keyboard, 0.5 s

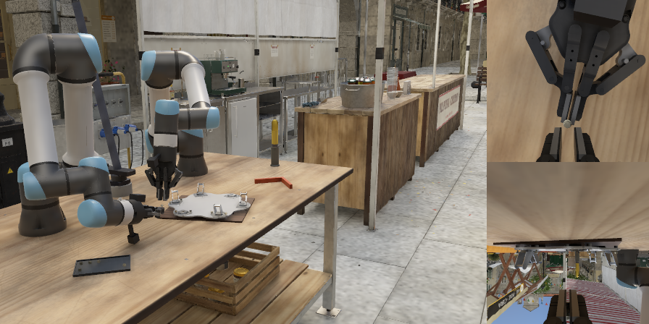R -282 498 1485, 49 26 84, -87 0 50, 3. L -267 448 1518, -7 97 -21, -95 0 30, 12. Camera 576, 0 23 97, 100 2 0

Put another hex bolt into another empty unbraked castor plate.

R> x3 L> d1 f7
